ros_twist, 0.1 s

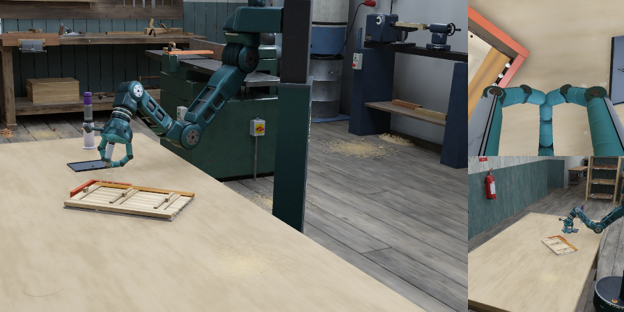R 418 400 46, 20 -1 -98, 3 -100 2, 1, tips 0 -10 135, 8 4 134, -7 4 136. Base. Camera -239 2198 593, 14 -96 -26, -99 -16 3

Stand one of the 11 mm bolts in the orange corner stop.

twist: {linear: {x: -0.142, y: 0.114, z: 0.014}, angular: {x: -0.02, y: -0.16, z: 0.71}}
gripper: {position: 0.000}
thumb: {thumb_x: 0.000, thumb_y: 0.000, thumb_z: 0.000}
index: {index_x: 0.000, index_y: 0.000, index_z: 0.000}
middle: {middle_x: 0.000, middle_y: 0.000, middle_z: 0.000}
cmd_vel: {linear: {x: 0.000, y: 0.000}, angular: {z: 0.00}}
